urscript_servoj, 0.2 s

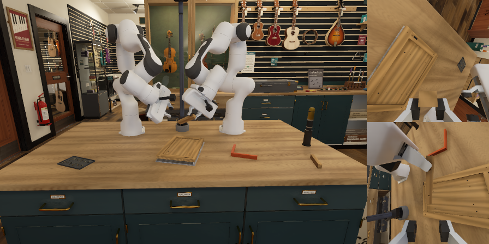R joints -38 2 60 137 57 63 -75, 438 -69 239, -35 68 -64, 73 -23 -65, 32. L joints 36 -3 7 147 79 16 -7, 447 48 220, 22 -55 -81, 34 -73 59, 21. Camera 1476 -19 463, -97 2 -26, 2 100 -1
servoj([-0.6585, 0.0351, 1.0508, 2.3975, 0.9931, 1.1017, -1.3089]) # right
rq_move(154) # right
servoj([0.6201, -0.0599, 0.1188, 2.5627, 1.3728, 0.2706, -0.1216]) # left
rq_move(188) # left

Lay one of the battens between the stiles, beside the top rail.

servoj([-0.6586, 0.0339, 1.0507, 2.3979, 0.9939, 1.1019, -1.3094]) # right
servoj([0.6551, -0.0400, 0.1520, 2.5232, 1.5456, 0.2152, -0.2136]) # left
rq_move(254) # left
